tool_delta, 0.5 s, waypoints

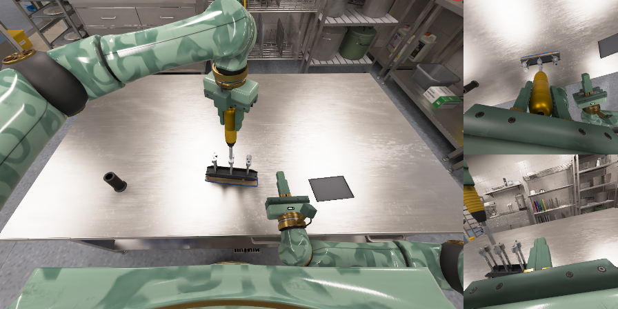R 146 488 262, -5 0 100, 100 0 5, 0. L -2 340 340, 0 100 0, 87 0 -50, 33. Base. Head 0 55. Camera 1433, 0 82 57, 100 0 0

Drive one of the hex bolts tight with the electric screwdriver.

R500500500 L500500502500500500491 B500500500
